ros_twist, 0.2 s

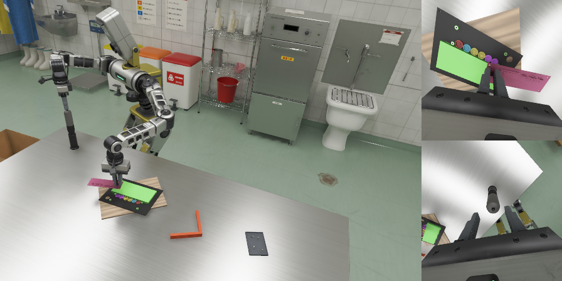R 441 8 273, 0 0 -100, -28 -96 0, 56. L 449 526 93, -1 0 -100, 66 -75 -1, 9. Base. Camera 902 1476 986, -62 -57 -53, -71 70 9

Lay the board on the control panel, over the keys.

right_twist: {linear: {x: 0.000, y: 0.000, z: 0.000}, angular: {x: 0.00, y: 0.00, z: 0.00}}
right_gripper: {position: 0.056}
left_twist: {linear: {x: -0.059, y: 0.214, z: -0.068}, angular: {x: -0.02, y: 0.01, z: -0.49}}
left_gripper: {position: 0.000}
cmd_vel: {linear: {x: 0.000, y: 0.000}, angular: {z: 0.00}}
